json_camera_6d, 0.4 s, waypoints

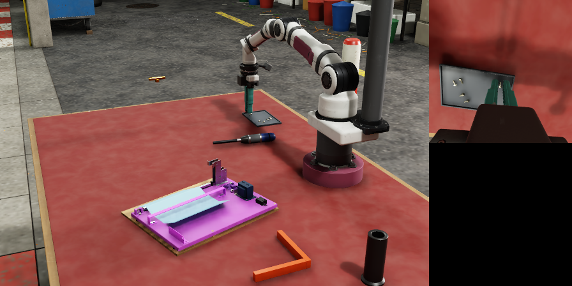R 128 -127 2035, 1 92 38, -40 -35 85, 9. Camera 1456, -2 -92 -38
{"arm": {"position": [0.128, -0.127, 2.035], "rotation": [-0.919, 0.164, -0.360, -0.395, -0.348, 0.850], "gripper": 0.009}}

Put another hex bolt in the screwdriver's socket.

{"arm": {"position": [0.128, -0.116, 2.039], "rotation": [-0.918, 0.164, -0.360, -0.396, -0.349, 0.850], "gripper": 0.009}}
